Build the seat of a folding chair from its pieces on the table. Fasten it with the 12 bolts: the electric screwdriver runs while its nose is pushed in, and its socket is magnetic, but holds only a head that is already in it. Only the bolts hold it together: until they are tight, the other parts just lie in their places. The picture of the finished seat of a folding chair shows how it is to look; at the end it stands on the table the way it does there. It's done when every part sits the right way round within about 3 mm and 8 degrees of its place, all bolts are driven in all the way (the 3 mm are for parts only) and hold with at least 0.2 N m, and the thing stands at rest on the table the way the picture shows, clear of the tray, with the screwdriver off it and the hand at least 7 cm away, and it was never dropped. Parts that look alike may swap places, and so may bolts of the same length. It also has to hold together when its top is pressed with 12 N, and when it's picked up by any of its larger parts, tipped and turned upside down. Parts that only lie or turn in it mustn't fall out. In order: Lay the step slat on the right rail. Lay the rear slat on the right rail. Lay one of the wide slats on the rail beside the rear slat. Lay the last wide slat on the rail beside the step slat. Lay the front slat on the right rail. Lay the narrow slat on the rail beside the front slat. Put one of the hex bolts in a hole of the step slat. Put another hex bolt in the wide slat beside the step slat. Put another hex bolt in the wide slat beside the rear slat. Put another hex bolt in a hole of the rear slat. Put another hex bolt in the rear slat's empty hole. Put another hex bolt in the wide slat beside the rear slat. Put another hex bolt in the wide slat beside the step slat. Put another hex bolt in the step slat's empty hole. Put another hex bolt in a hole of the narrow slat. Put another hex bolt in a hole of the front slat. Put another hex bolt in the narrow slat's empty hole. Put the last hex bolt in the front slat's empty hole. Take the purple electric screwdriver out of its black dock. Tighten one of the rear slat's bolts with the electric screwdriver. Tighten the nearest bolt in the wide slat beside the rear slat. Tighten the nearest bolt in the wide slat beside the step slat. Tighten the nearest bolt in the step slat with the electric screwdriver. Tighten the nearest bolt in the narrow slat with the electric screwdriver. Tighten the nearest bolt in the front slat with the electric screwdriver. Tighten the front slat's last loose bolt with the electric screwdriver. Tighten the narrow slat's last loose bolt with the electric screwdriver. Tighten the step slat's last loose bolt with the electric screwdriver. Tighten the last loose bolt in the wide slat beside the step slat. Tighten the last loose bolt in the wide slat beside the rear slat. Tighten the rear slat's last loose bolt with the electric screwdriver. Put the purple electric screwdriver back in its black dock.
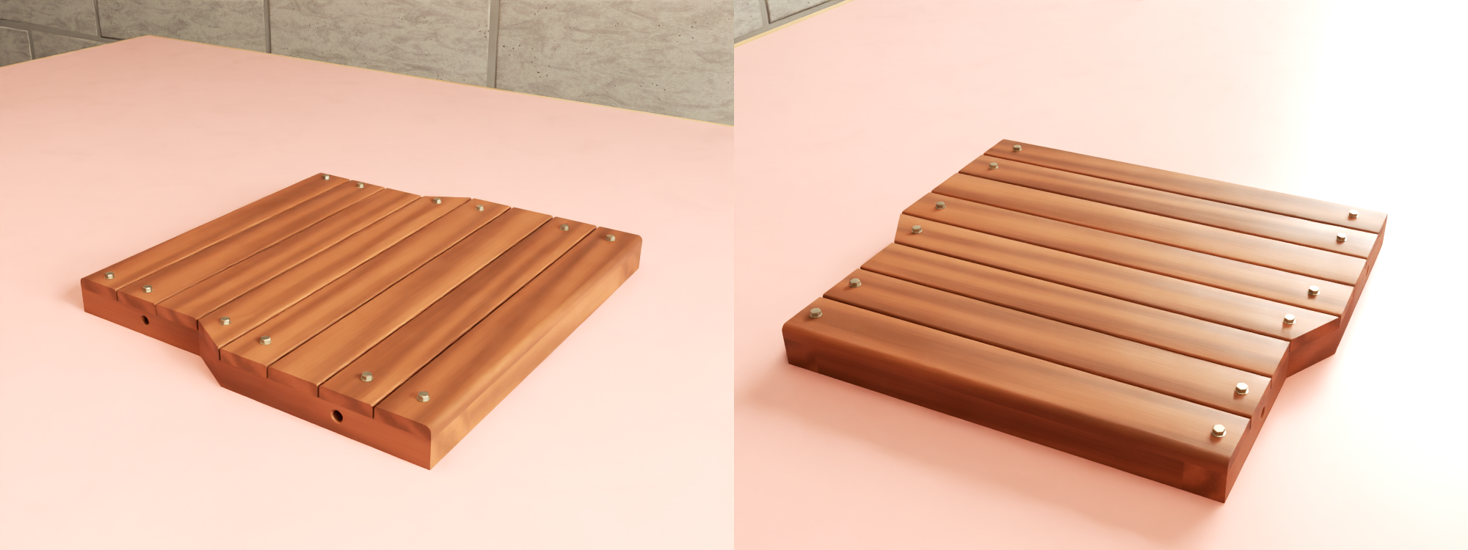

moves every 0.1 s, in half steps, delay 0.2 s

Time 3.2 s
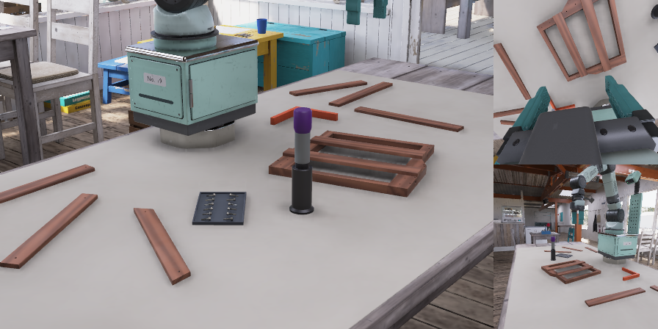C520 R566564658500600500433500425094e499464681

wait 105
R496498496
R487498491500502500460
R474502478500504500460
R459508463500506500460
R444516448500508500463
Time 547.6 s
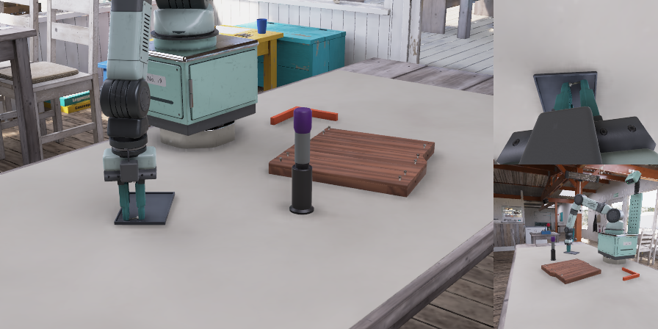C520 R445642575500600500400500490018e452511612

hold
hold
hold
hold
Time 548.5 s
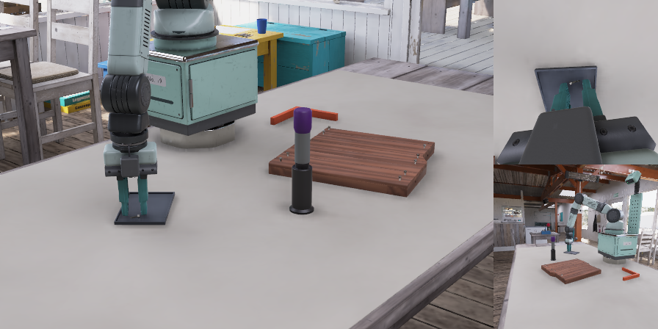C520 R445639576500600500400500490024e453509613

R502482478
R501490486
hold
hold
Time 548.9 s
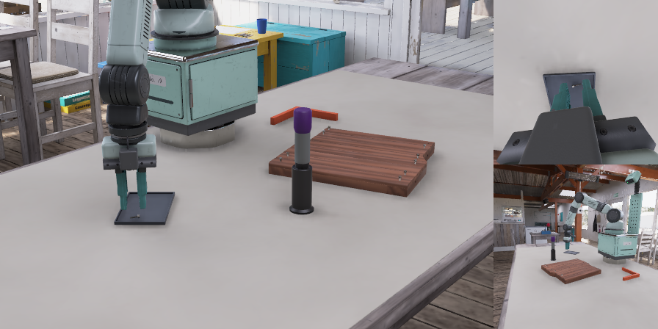C520 R445635571500600500400500490024e454507613

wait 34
R500498502500498500500
R500496502502496502497
R502492504508486501507
R504492506516474503500
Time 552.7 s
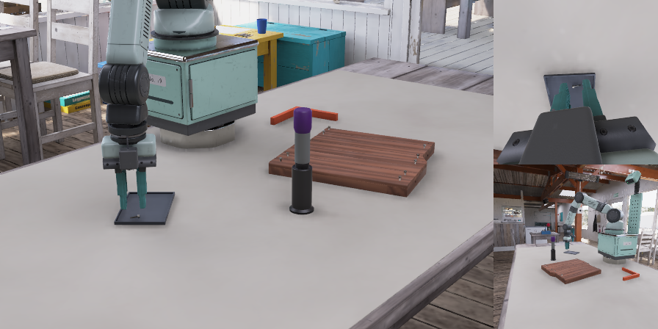C520 R445634571500600500401500490024e454506613

R505494510525460506500
R505498514531450510500
R503498514533444514500
R501500512531444518500
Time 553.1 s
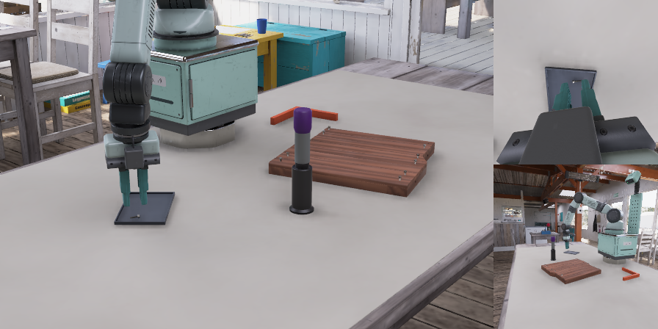C520 R446633572496599511404499472021e457508613

R501500510530442522500
R499500508528442524500
R498500506526440528500
R496500504522442530500
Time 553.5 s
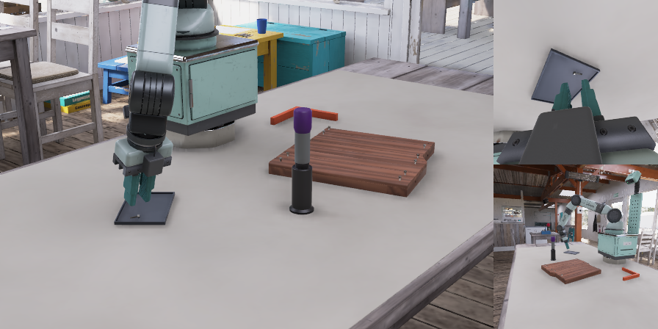C520 R447633575476593527424500435021e466514610

R498498502518442533500
R496498500515442535500
R500500500511440535500
R502502498507444536500
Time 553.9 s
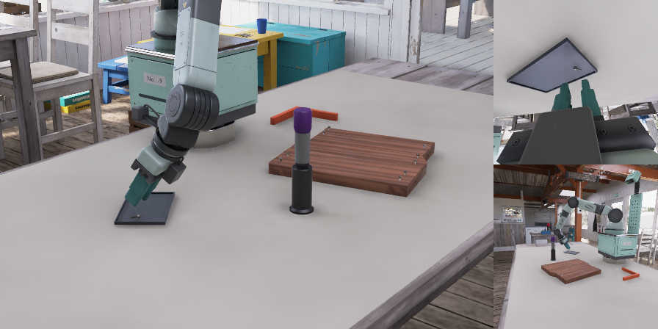C520 R446633576446580525457500409021e482520610

R504506498502452530500
R504510498502460524500
R500512498501474516500
R500514498499488508500
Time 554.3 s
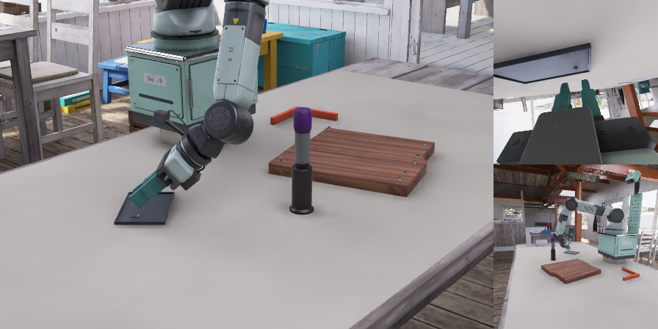C520 R446633576422563502497499400021e502526615

R500510500498496504500
R500504500
hold
hold
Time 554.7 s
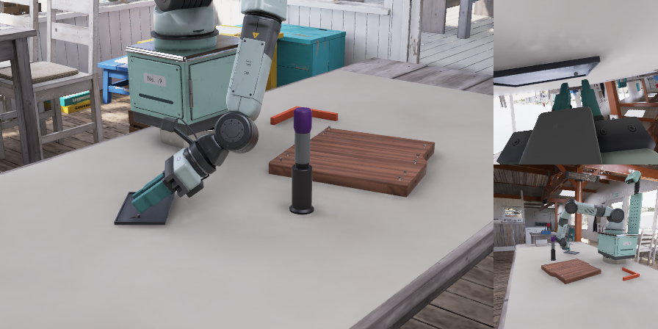C520 R446635575418556492509499400021e509531617

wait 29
R500500500500500500492
R500502498
R498506498
R496508498500498500500
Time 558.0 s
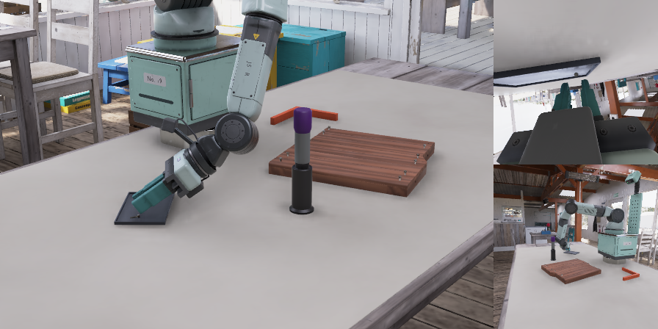C520 R446636575418556492509499400013e509532617

R496508496
R496508496
R496510496500498500500
R496508498
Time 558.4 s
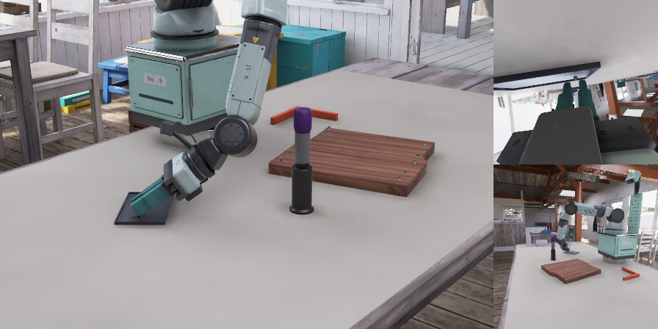C520 R445637575418556491510500400013e509533617

R498504498
hold
R500502500
R500504500
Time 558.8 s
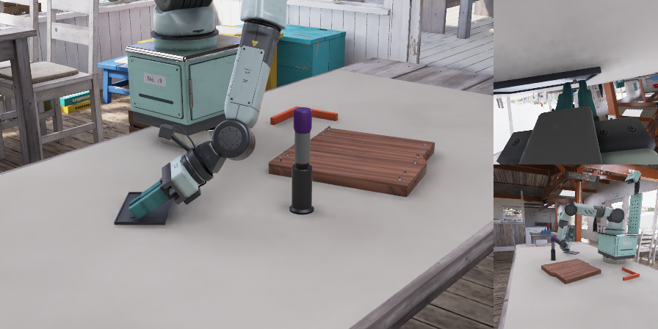C520 R445639574418556491511499401013e509535617

hold
R500504500
hold
R500500500
